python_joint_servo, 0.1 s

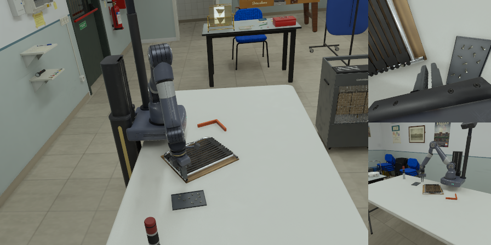R joints 73 50 98 8 34 67, 199 -382 62, 6 5 -100, 56 -83 -1, 10. Torso joints 531. Base. Camera 399 -1564 986, -13 87 -48, 99 9 -10
arm.servo_j([1.265, 0.866, 1.710, 0.138, 0.599, 1.165])
arm.gripper.move(0.010)
torso.move(0.531)
base.move(0.000, 0.000, 0.000)

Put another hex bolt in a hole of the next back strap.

arm.servo_j([1.155, 0.898, 1.648, -0.187, 0.589, 1.555])
